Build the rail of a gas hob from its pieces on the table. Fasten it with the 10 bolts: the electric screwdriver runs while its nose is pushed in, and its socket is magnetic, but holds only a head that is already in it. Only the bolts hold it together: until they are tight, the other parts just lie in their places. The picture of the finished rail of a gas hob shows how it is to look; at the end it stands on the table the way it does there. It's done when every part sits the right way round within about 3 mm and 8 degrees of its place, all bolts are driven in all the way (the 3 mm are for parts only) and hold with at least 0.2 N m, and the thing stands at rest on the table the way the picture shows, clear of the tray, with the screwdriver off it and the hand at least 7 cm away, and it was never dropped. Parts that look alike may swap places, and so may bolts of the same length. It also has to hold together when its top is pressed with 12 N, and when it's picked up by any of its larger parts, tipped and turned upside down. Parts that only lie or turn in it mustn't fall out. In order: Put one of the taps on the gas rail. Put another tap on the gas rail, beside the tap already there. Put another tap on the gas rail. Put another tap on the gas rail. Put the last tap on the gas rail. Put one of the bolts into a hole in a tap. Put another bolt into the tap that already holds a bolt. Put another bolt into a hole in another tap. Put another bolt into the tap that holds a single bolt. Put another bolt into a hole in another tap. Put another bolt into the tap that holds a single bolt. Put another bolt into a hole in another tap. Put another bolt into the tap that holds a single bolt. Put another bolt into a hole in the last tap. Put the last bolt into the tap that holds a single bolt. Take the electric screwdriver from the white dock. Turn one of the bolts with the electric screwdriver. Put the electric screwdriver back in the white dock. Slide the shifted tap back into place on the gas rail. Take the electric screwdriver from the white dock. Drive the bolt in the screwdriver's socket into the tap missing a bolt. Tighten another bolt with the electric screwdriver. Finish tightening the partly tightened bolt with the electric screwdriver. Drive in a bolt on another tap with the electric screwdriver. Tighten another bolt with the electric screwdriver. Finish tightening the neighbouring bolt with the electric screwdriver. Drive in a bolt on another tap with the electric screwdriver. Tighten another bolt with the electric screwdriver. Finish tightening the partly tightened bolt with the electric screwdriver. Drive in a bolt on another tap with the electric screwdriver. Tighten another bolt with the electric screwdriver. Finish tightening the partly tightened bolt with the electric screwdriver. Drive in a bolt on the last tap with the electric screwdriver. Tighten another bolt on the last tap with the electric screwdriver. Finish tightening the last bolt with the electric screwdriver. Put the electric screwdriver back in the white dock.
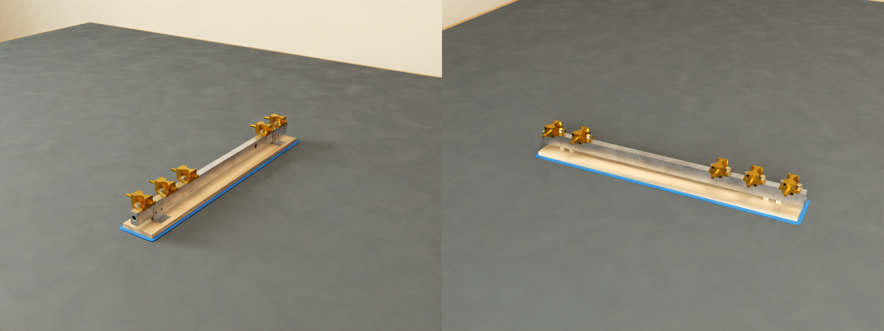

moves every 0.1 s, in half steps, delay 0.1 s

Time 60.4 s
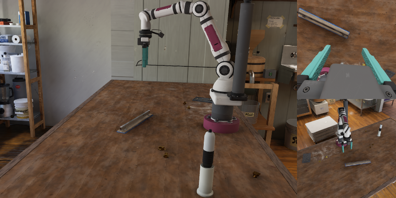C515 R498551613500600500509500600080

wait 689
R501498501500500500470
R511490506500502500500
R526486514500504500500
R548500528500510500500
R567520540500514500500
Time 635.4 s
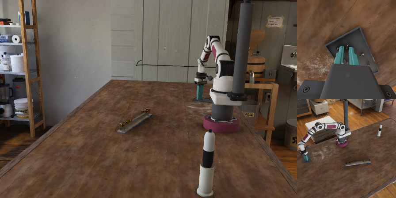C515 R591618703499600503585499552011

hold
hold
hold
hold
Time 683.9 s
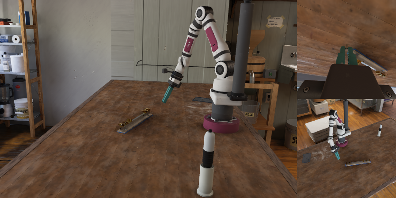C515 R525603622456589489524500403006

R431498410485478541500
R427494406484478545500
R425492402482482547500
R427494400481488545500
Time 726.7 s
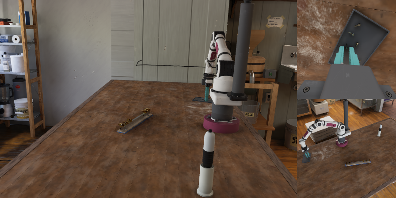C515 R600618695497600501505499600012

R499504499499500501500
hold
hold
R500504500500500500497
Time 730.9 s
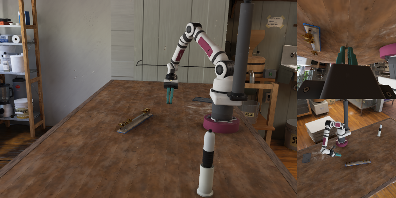C515 R531602612487567427598499482006

R416494420473556513500
R417496425475556514500
R417496427476554516500
R417496427478552517500
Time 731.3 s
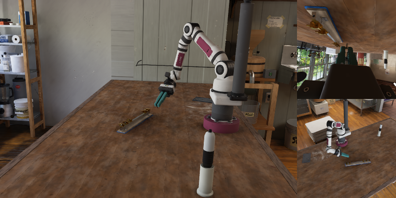C515 R514601595453550427584500446006

R419498426479552519500
R420500427482550519500
R426506433485546519500
R434510441489540517500
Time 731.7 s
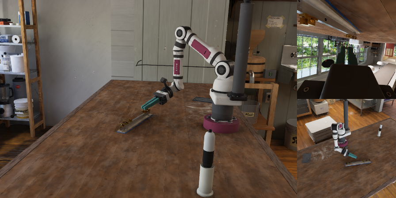C515 R496601579425533443560500420006

R446514450493530513500
R456516457496520510500
R467516468499512507500
R479516479
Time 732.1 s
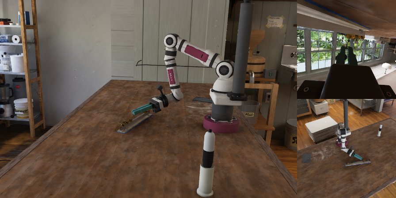C515 R485604569413524457545500411006

R489512489
R496504496500502500500
hold
R500500500
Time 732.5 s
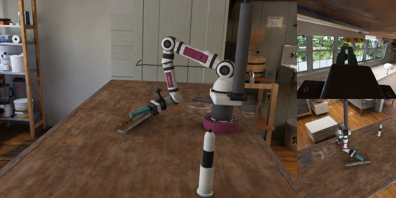C515 R483605567412524459543500410006

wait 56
R500502500
R499506501499500501500
R497510500
R499508499499502501500
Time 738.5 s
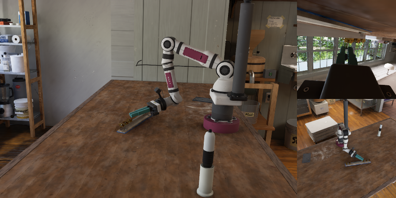C515 R483606567412523459543500410006

R499506499
R500504500
R500504500
hold
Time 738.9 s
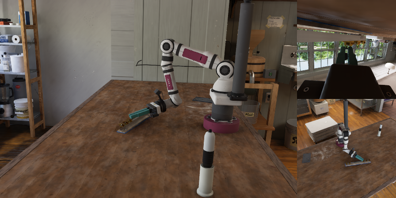C515 R483608566412522459542500409006

hold
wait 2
R500500500499500501500
hold
hold
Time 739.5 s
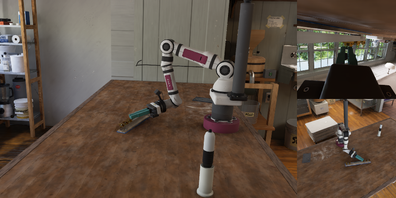C515 R483608566411522459542500409006

hold
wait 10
R500500500501498499500
R500502500501498496500
hold
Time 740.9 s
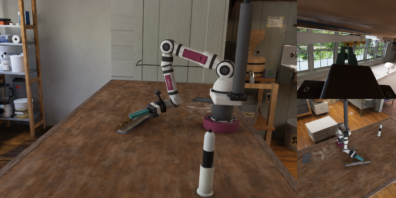C515 R483608566412523458543500410006

hold
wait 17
R500500500500498497500
hold
hold
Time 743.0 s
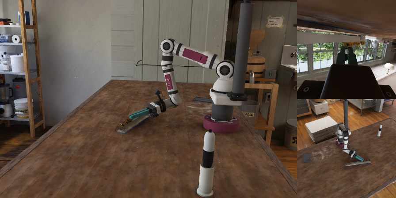C515 R483608566413524458543499410006

hold
hold
hold
hold
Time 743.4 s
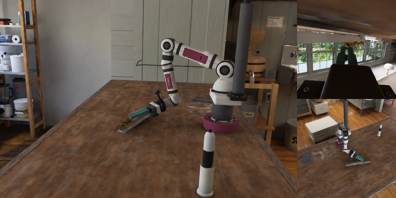C515 R483608566413525458543499410006

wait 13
R500498500
R500498500500498500500
hold
hold
hold
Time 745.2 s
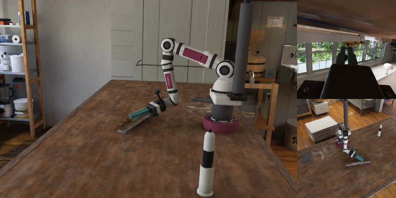C515 R483608566413525457544499410006

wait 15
R500500500500500500503
hold
hold
hold
hold
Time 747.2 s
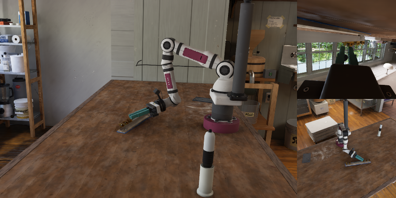C515 R483608566413525457544499410008

hold
hold
hold
hold
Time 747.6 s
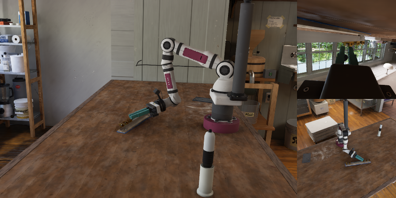C515 R483608566413525457544499410008

hold
hold
hold
hold
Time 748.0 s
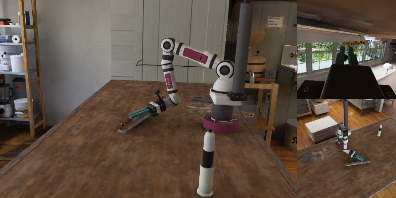C515 R483608566413525457544499410008

hold
hold
R500500500500500500540
R499496499
